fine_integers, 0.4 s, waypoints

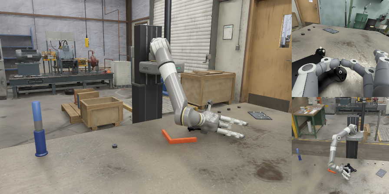R 666 4 47, 7 95 -30, 100 -5 7, 1, tips 0 -14 158, 30 105 171, 0 11 160, -30 106 170. Base. Camera 1342 -880 426, -84 50 -22, 51 86 0
66598,443,4673,-14474,-14512,-11413,129,0,-1379,15839,3034,10550,17111,0,1080,16040,-3034,10556,17044,0,0,0

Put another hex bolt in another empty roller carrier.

66577,219,4194,-14476,-14512,-11413,0,0,-1117,15712,3034,10544,17116,0,676,15835,-3034,10561,17038,0,0,0
